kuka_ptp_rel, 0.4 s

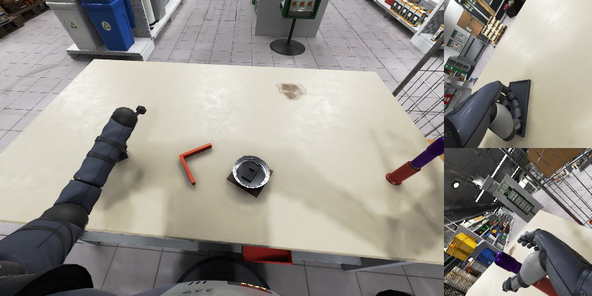R joints 3 48 42 52 121 -77 0, 459 -617 944, 50 87 0, 87 -50 1, 87, tips 15 -4 125, 21 98 125, 4 98 126, -12 99 121, -27 95 107. L joints 27 29 -17 82 -5 -107 73, 526 439 759, -20 4 -98, -24 -97 0, 0, tips 18 -40 105, 19 -54 106, 6 -44 64, -10 -42 57, -21 -41 52. Torso joints 655. Base. Camera 124 4 1359, 60 4 -80, 7 -100 0

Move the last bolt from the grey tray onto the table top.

R: PTP_REL {A1 -0.01, A2 0.01, A3 0.04, A4 -0.07, A5 0.03, A6 -0.06, A7 -0.04}
R: GRIP(87.2)
L: PTP_REL {A1 0.06, A2 0.12, A3 0.09, A4 0.59, A5 0.04, A6 -0.57, A7 -0.19}
L: GRIP(0.4)
